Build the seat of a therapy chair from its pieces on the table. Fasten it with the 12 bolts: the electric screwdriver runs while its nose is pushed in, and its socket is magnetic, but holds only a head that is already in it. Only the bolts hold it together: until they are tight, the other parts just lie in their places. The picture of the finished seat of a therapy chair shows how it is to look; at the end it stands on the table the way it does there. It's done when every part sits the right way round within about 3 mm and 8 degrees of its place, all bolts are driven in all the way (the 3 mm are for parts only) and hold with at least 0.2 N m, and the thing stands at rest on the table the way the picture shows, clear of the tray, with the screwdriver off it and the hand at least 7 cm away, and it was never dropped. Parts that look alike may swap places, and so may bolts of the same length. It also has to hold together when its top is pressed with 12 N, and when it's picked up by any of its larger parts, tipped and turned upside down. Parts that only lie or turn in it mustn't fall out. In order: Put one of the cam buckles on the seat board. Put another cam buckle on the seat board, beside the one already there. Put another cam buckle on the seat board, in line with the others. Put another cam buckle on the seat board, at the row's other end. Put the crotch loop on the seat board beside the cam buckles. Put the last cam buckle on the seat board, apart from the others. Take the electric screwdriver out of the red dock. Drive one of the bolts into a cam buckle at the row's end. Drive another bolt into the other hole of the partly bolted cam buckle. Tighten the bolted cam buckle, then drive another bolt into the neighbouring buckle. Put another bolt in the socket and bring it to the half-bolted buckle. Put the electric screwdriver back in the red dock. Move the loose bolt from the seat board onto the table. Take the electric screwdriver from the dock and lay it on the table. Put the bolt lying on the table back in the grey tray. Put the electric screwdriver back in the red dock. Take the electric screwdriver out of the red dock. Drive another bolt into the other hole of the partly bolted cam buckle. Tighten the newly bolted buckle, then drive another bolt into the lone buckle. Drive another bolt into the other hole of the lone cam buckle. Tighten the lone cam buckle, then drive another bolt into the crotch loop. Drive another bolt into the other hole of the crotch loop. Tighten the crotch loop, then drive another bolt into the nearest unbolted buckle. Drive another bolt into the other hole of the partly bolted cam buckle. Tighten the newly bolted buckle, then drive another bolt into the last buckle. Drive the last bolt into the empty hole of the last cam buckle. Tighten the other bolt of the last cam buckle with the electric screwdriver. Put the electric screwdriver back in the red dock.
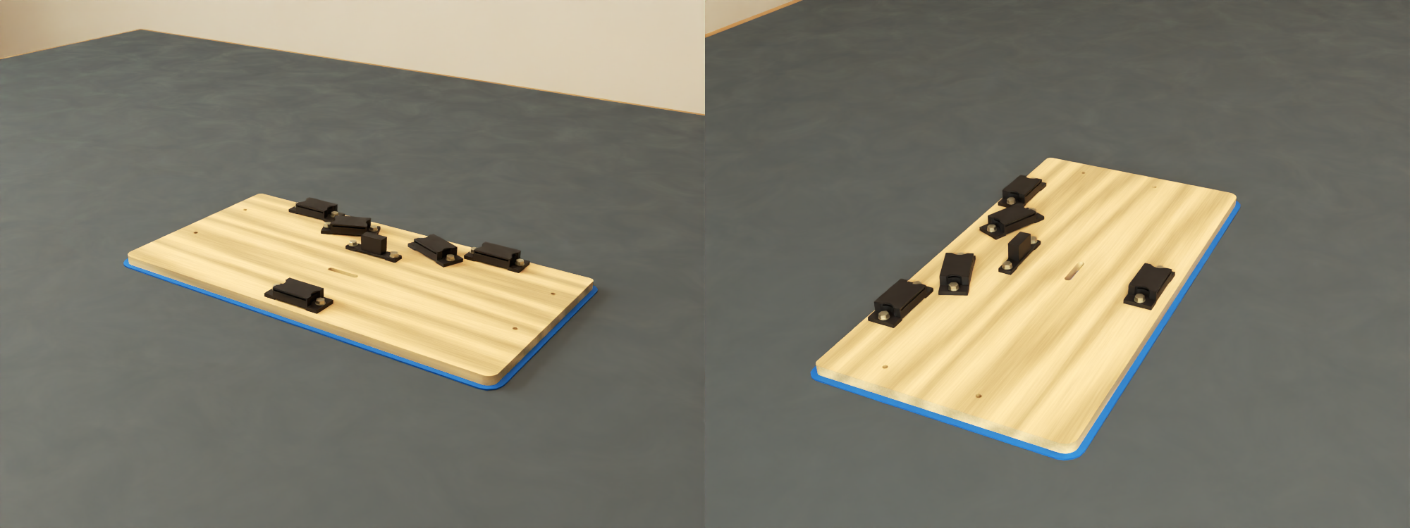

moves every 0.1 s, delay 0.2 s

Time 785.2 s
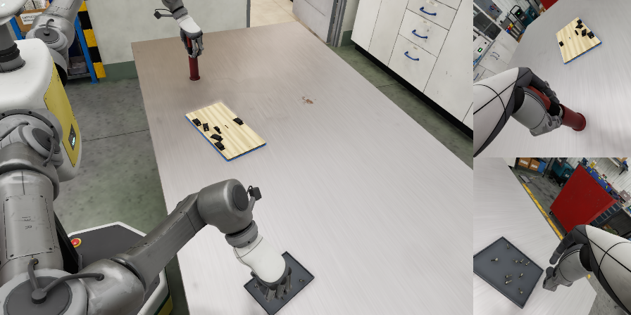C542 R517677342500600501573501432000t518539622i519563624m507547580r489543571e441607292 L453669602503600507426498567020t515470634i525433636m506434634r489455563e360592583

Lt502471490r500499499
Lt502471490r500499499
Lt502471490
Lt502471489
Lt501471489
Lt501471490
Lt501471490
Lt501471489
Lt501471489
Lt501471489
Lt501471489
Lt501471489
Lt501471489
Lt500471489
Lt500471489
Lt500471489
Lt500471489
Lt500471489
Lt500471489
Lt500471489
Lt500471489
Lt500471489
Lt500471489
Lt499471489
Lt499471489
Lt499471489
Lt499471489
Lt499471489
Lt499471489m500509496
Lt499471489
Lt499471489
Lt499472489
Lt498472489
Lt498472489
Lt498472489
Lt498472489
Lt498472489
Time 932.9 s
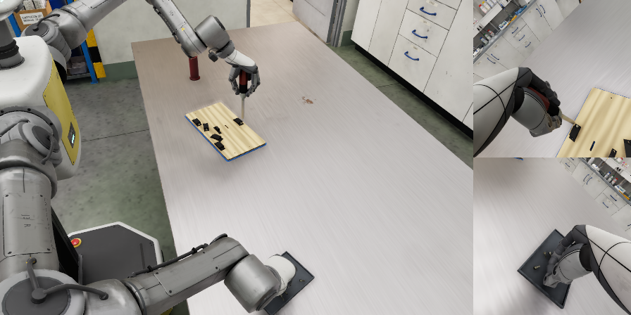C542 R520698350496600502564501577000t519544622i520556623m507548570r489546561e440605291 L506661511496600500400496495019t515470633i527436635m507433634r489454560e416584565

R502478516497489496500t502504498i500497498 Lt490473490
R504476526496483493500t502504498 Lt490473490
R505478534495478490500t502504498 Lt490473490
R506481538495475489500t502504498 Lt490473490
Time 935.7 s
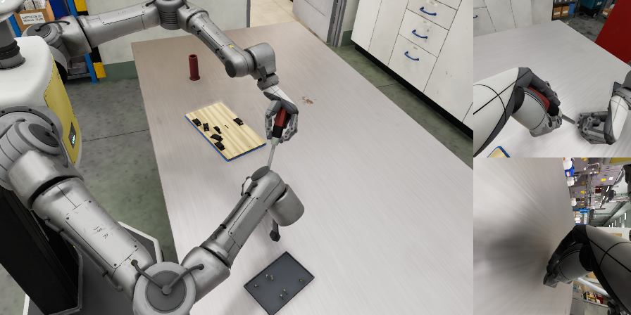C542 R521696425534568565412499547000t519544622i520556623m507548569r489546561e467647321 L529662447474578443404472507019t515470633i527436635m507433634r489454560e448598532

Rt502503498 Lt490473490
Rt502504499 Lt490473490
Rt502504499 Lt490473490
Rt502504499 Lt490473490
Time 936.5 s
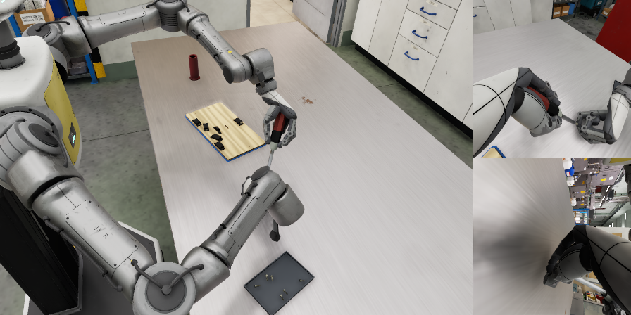C542 R521696425534568565412499547000t519544622i520556623m507548569r489546561e467647321 L529664446474578443404473506019t515470633i527436635m507433634r489454560e449599532

Rt502504499 Lt490473490
Rt502504499 Lt490473490
Rt502504499 Lt490473490
Rt502503499 Lt490473490
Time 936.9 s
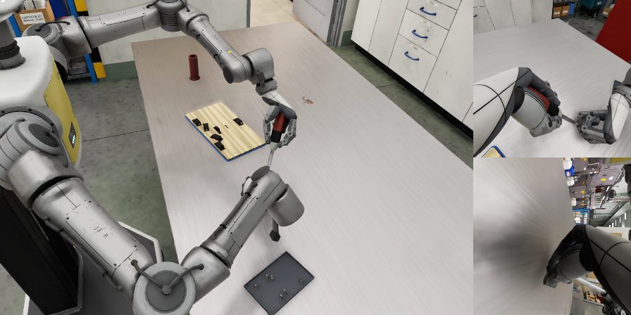C542 R521696425534568565412499547000t519544622i520556623m507548569r489546561e467647321 L529664446474578443404473506019t515470633i527436635m507433634r489454560e449599532

Rt502503498 Lt490473490
Rt502503498 Lt490473490
Rt502503498 Lt490473490
Rt502504499 Lt490473490
Rt502504499 Lt490473490
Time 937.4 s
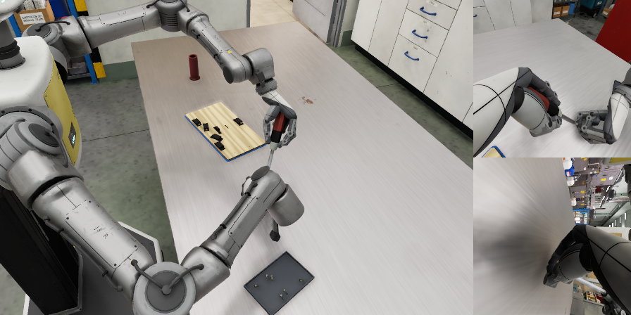C542 R521696425534568565412499547000t519544622i520556623m507548569r489546561e467647321 L529664446474578443404473506019t515470633i527436635m507433634r489454560e449599532

Rt502504499 Lt490473490
Rt502503499 Lt490473490
Rt502503498 Lt490473490
Rt502503498 Lt490473490
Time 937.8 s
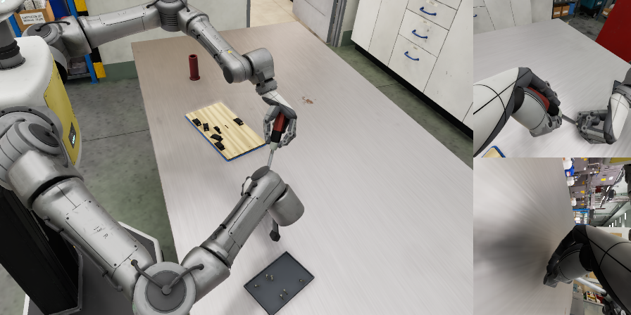C542 R521696425534568565412499547000t519544622i520556623m507548569r489546561e467647321 L529664446474578443404473506019t515470633i527436635m507433634r489454560e449599532

Rt502503498 Lt490473490
Rt502504499 Lt490473490
Rt502504499 Lt490473490
Rt502504499 Lt490473490
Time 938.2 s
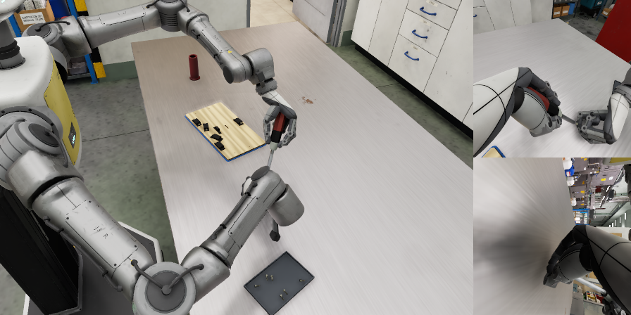C542 R521696425534568565412499547000t519544622i520556623m507548569r489546561e467647321 L529664446474578443404473506019t515470633i527436635m507433634r489454560e449599532

Rt502503499 L498503498t490473490
Rt502503498 L498508495t491473490
Rt502503498 L497511493t491473490
L497511493t491473490
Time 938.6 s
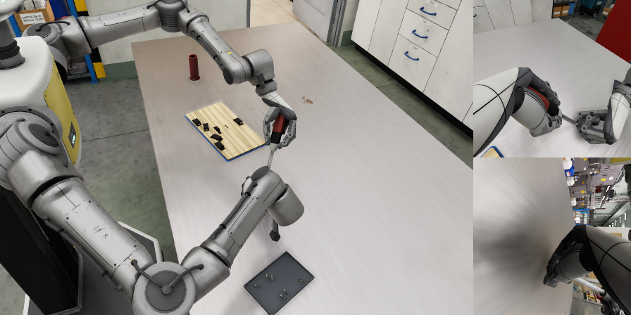C542 R521696425534568565412499547000t519544622i520556623m507548569r489546561e467647321 L528666445474578443404473507019t515470633i527436635m507433634r489454560e449600531

Rt502503499 L497508494t491473490
Rt502504499 L497505497t491473490
Rt502504499 L497503498t491473490
Rt502503499 L497502498t491473490
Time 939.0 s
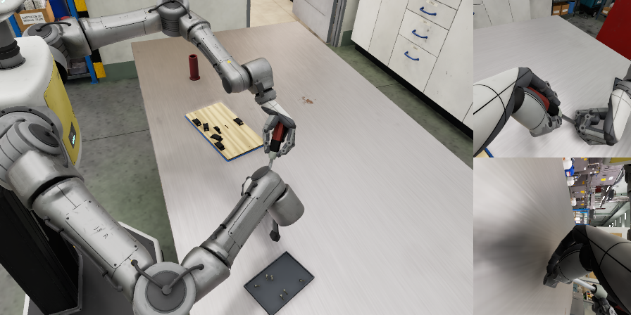C542 R521696425534568565412499547000t519544622i520556623m507548569r489546561e467647321 L528670442474578443404473506019t515470633i527436635m507433634r489454560e450602529

Rt502503499 L497502498t491473490
Rt502503498 L497503499t491473490
L497503498t491473490
Rt502504499i501496498 L498502498t491473490
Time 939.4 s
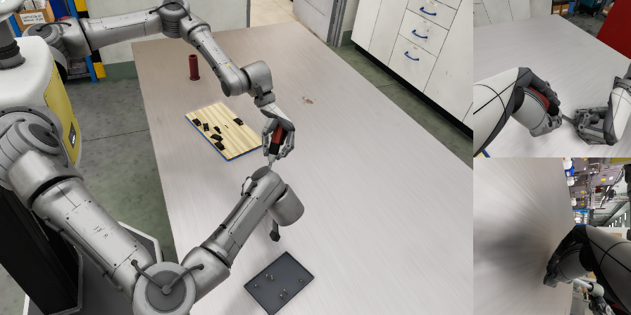C542 R521696425534568565412499547000t519544622i520556623m507548569r489546561e467647321 L527672441474578443404473506019t515470633i527436635m507433634r489454560e450603529

Rt502504499 L498502498t491473490
Rt502504499 L497502498t491473490
Rt502504499 L497502498t491473490
Rt502504499 L497502497t491473490
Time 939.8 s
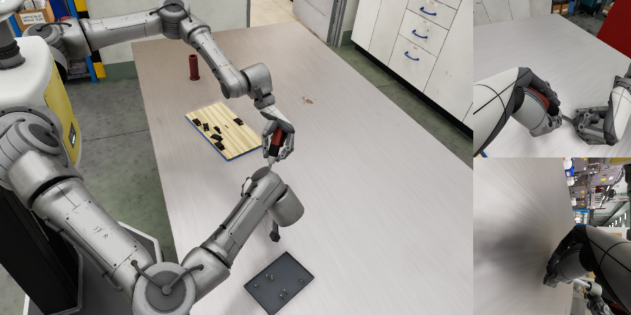C542 R521696424534568565412499547000t519544622i520556623m507548569r489546561e467647321 L527673441474578443404473506019t515470633i527437635m507433634r489454560e451604529

Rt502504499 Lt491473490
R499496502t502504499 Lt491472490
Rt502504499 L497500499t491472490
Rt502504499 L498499500t491472490
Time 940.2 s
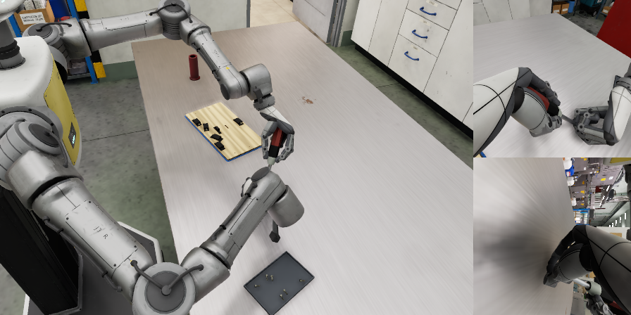C542 R521696424534568565412499547000t519544622i520556623m507548569r489546561e467647321 L527673440474578443404473506019t515470633i527437635m507433634r489454560e451604528

Rt502504498 L498498500t491473490
Rt502504498 L498497501t491473490
Rt502504498 L498497501t491473490
Rt502504499 L499496502t491473490
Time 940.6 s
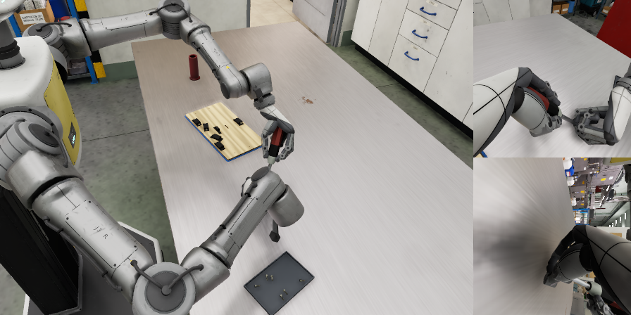C542 R521696424534568565412499547000t519544622i520556623m507548569r489546561e467647321 L527672441474578443404473506019t515470633i527437635m507433634r489454560e450604529

Rt502504499 L499494503t491473490
Rt502504499 L500491505t491473490e500495499
Rt502504498 L502486509t491473490
Rt502504498 L504481513t491473490
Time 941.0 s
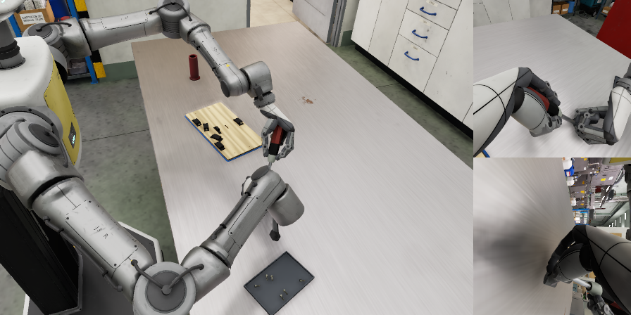C542 R521696425534568565412499547000t519545623i520556623m507548569r489546561e468647321 L527671442474578443404473506019t515470633i527436635m507433634r489454560e450602529

Ri500496499 L504476516t491473490
L505474518t491473490
L505476517t491473490
Rt500504498 L503482512t491473490
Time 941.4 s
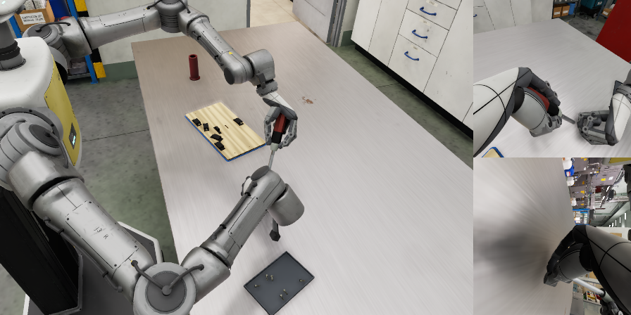C542 R521696425534568565412499547000t519545622i520554623m507548569r489546561e468647321 L530662449474578443404473506019t515470633i527436635m507433634r489454560e448599532

L501489507t491473490
Lt491473490
L499498501t491473490
Lt491473490
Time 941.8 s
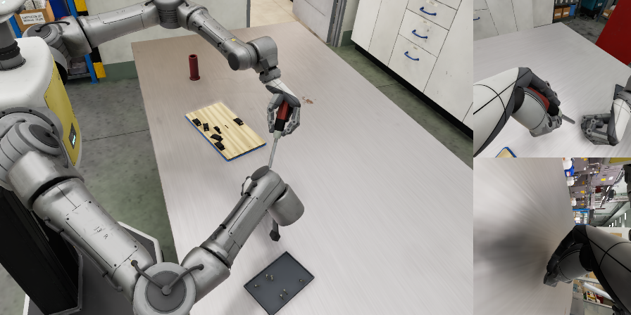C542 R521696425534568565412499547000t519545622i520554623m507548569r489546561e467647321 L531657452474578443404473506019t515470633i527436635m507433634r489454560e447597534

Lt491473490
Lt491473490
Lt491473490
Lt491473490
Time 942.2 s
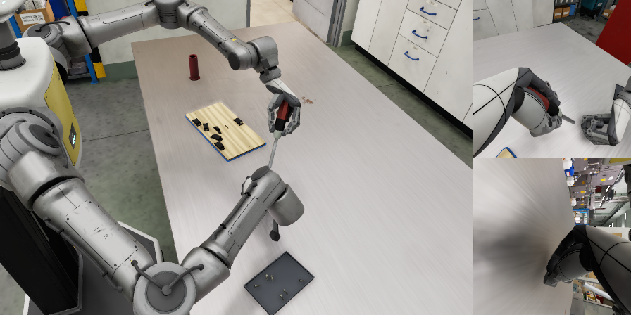C542 R521696425534568565412499547000t519545622i520554623m507548569r489546561e467647321 L531657452474578443404473506019t515470633i527436635m507433634r489454560e447597534

Lt491473490
Lt491473490
Lt491473490
Lt491473490
Lt491473490
Lt491473490
Lt491473490
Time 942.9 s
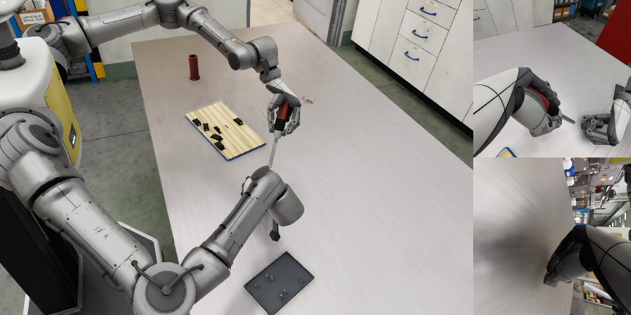C542 R521696425534568565412499547000t519545622i520554623m507548569r489546561e467647321 L531657452474578443404473506019t515470633i527436635m507433634r489454560e447597534

Lt491473490
Lt491473490
Lt491473490
Lt491473490
Lt491473490
Lt491472490
Lt491472490
Lt491473490
Lt491473490
Lt491473490
Lt491473490
Lt491473490
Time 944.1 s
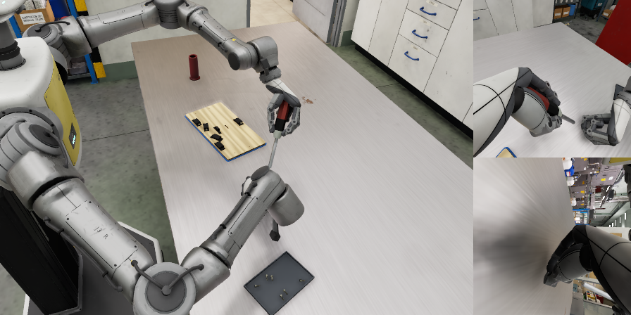C542 R521696425534568565412499547000t519545622i520554623m507548569r489546561e467647321 L531657452474578443404473506019t515469633i527436635m507433634r489454560e447597534

Lt491473490
Lt491473490
Lt491473490
Lt491473490
Lt491473490
Lt491473490
Lt491473490
Lt491473490
Lt491473490
Lt491473490i498509497
Lt491473490
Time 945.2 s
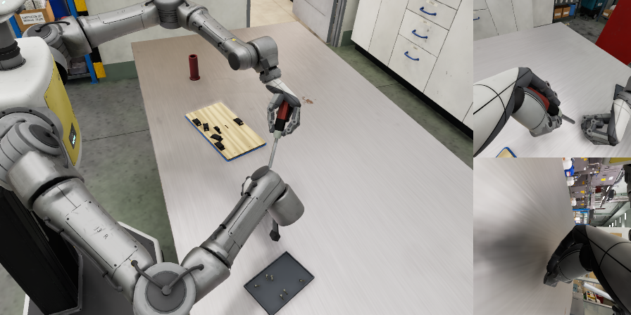C542 R521696425534568565412499547000t519545622i520554623m507548569r489546561e467647321 L531657452474578443404473506019t515469633i527436635m507433634r489454560e447597534

Lt491473490
Lt491473490m499513495
Lt491473490
Lt491473490
Lt491473490
Lt491473490
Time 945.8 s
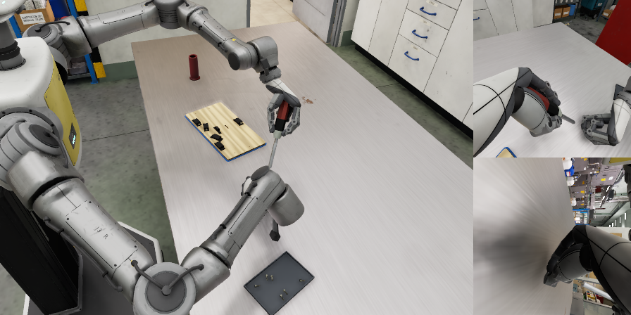C542 R521696425534568565412499547000t519545622i520554623m507548569r489546561e467647321 L531657452474578443404473506019t515469633i527436635m507433634r489454560e447597534

Lt491473490
Lt491473490
Lt491473490
Lt491473490
Lt491473490
Lt491473490
Lt491473490
Lt491473490
Lt491473490
Lt491473490
Lt491473490
R499497499 L496496505501500499500t491473490
R500493497499500500500 L493493512503500499500t491473490
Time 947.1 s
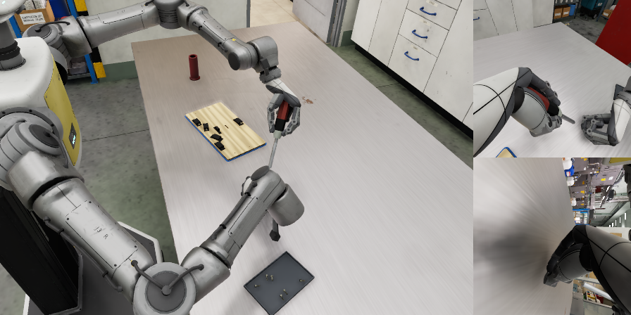C542 R521696425534568565412499547000t519545622i520554623m507548569r489546561e467647321 L531657452474578443404473506019t515469633i527436635m507433634r489454560e447597534

R502485489495500502500t500503499i500498499m500500501r500499501 L487488523506500498500t491473490e490483513
R506478479490500505500t500499500i500502500m500500505r500498505 L482484533509500496500t491473490
R509475469486499507500t499495500i499507501r500497507 L478482541511500495500t491473490
R511476462482498509500t499494500i499508501m499500509r500498507e514468505 L476486545512500495500t491473490e475478525
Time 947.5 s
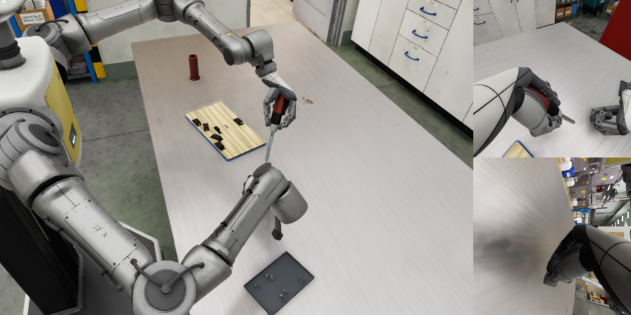C542 R523691419532573560412500547000t519545622i520555623m507547571r489545563e469641319 L527653461477584450403476504019t515469633i527436635m507433634r489454560e442590540

R513478458480494509500r500499506 L477489546512500496500t491473490
R512481455478489508500m500499504r500500503 L477491546513500496500t491473490
R510486453477485508500m500500502 L477496547513500496500t491473490m500513494e474487522
R508491452477482507500 L476500547513500496500t491473490i497510497
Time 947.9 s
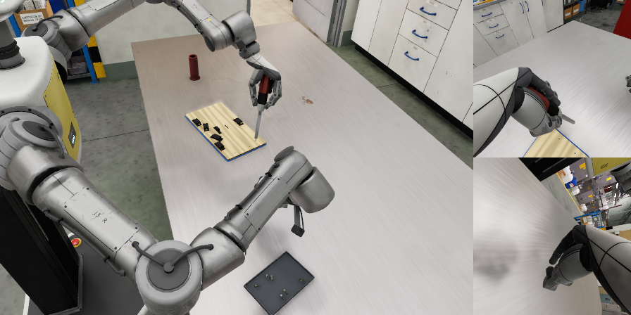C542 R528682400517590539408501539000t518539622i519563624m507547579r489543571e475629322 L517649481484593466401483499019t515469633i527436635m507433634r489454560e430581552

R504496453477480505500e518480524 L475503546513500496500t491473490
R500501453477478504500e515474519 L474504546512500495500t491473490
R498505452480477502500e510473512 L475507545512500496500t491473490e472501520
R496509452485477500500e504477505 L476510543511500497500t491473490
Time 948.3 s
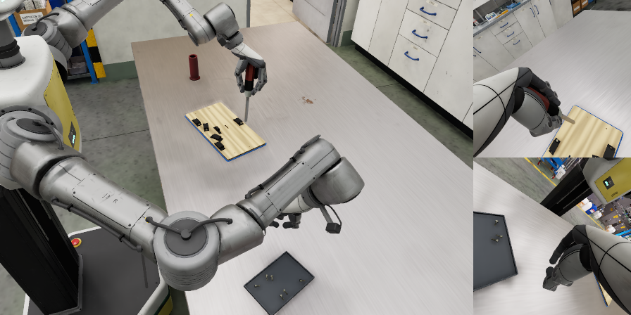C542 R530682378503599511400502509000t518539622i519563624m507547580r489543571e481619329 L508651502492598484400491496019t515469633i527436635m508433634r489454560e416578563

R495513452490478500500e499478499 L481510533510500497500t491472490
R492520454495478500500e495489492 L486517523507500498500t491473490e489512510
R492520462498482500500 L493516513504500499500t491473490
R494515473498487500500 L497513506t491473490
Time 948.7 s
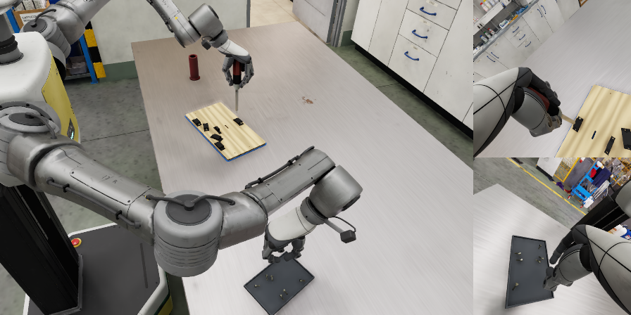C542 R528687357502600498403501476000t518539622i519563624m507547580r489543571e480610327 L500657518497600499400497495019t515469633i527436635m508433634r489454560e408579570

R497506485499492499500 L499504501t491472490
Lt491473490
Lt491473490
R499499500 Lt491473490
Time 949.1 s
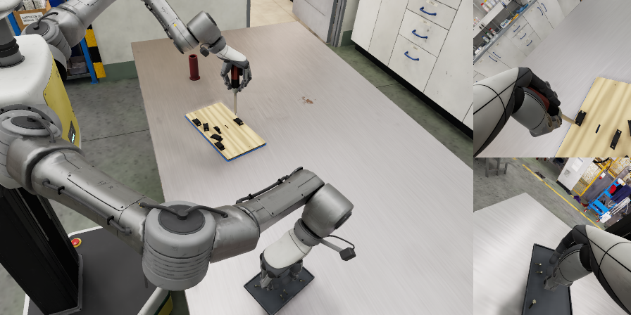C542 R526692350502600497407501464000t518539622i519563624m507547580r489543571e477611324 L499661519497600500400497495019t515469633i527436635m508433634r489454560e407583571

R499499500 Lt491473490
Lt492473490
Lt492473490
Lt492473490
Lt492473490
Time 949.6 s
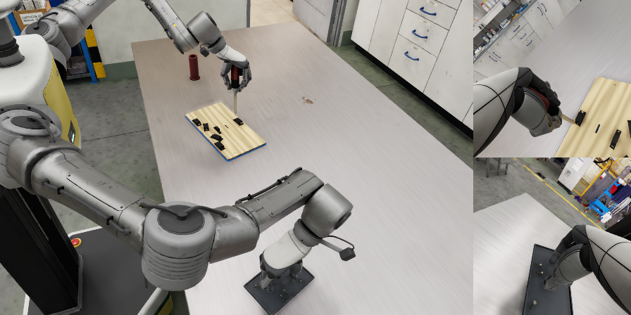C542 R526692350502600497407501464000t518539622i519563624m507547580r489543571e477611324 L499661519496600500400496495019t515469633i527436635m508433634r489454560e407583571

Lt492473490
Lt492473490
Lt492473490
Lt492473490
Lt492473490
Lt492473490
Lt492473490
Lt492473490
Lt492473490
Lt492473490
Lt492473490
Lt492473490
Lt492473490
Lt492473490
Lt492473490
Lt492473490
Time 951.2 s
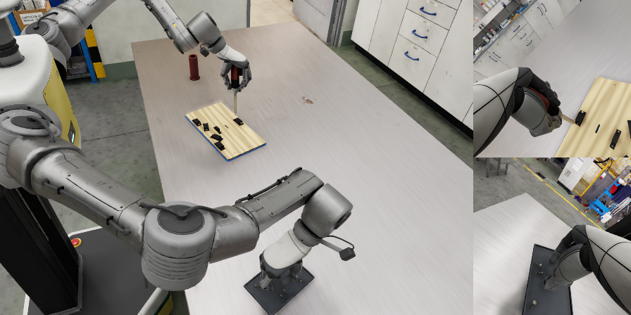C542 R526692350502600497407501464000t518539622i519563624m507547580r489543571e477611324 L499661519496600500400496495019t515469633i527436635m508433634r489454560e407583571

Lt492473490
Lt492473490
Lt492473490
Lt492473490
Lt492473490
Lt492473490
Lt492473490
Lt492473490
Lt492473490
Lt492473490
Lt492473490
Lt492473490
Lt492473490
Lt492473490
Lt492473490
Lt492473490
Lt492473490
Lt492473490i498510496
Lt492473490
Lt493473490
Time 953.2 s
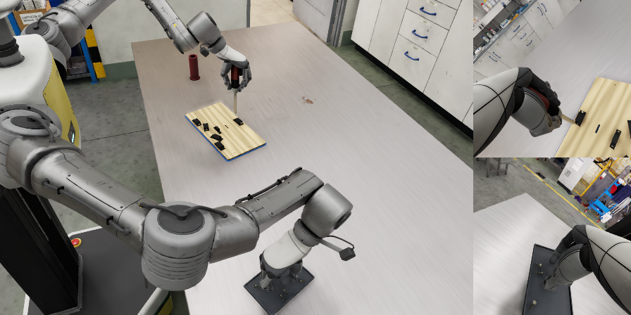C542 R526692350502600497407501464000t518539622i519563624m507547580r489543571e477611324 L499661519496600500400496495019t515469633i527436635m508433634r489454560e407583571

Lt493473490
Lt493473490
Lt493473490
Lt493473490
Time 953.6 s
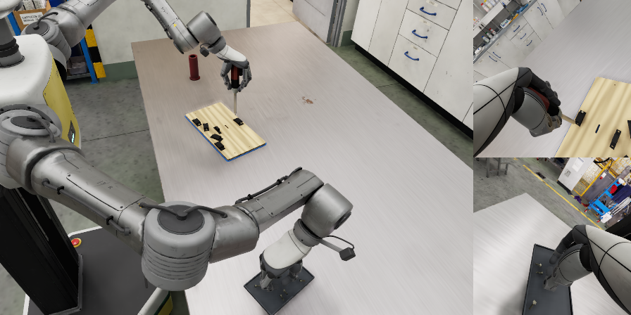C542 R526692350502600497407501464000t518539622i519563624m507547580r489543571e477611324 L499661519496600500400496495019t515469633i527437635m508433634r489454560e407583571

Lt493473490
Lt493473490
Lt493473490
Lt493473490
Lt493473490
Lt493473490
